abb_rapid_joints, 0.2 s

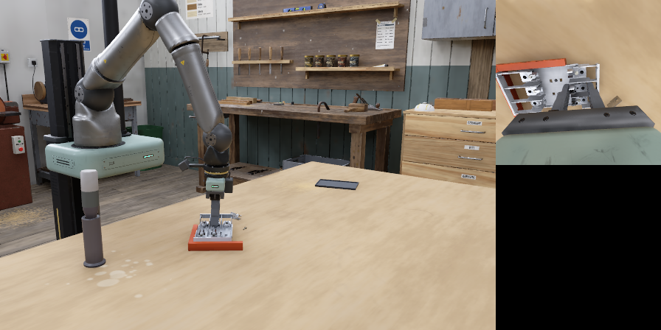R joints -2 49 5 110 -11 24 -25, 502 50 30, -5 -1 -100, -65 76 2, 33. Torso joints 563. Base. Camera 1292 -775 430, -62 76 -22, 77 63 0
MoveAbsJ [-2.1,48.9,5.2,110.1,-10.6,24.3,-24.9], vmax, fine, tool0;
g_MoveTo 33.5;
Set_torso [562.6];
Set_base [0.0,0.0,0.0];

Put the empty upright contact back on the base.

MoveAbsJ [-2.2,49.6,5.1,109.9,-10.7,23.8,-24.9], vmax, fine, tool0;
g_MoveTo 30.6;
Set_base [0.0,-0.1,0.0];
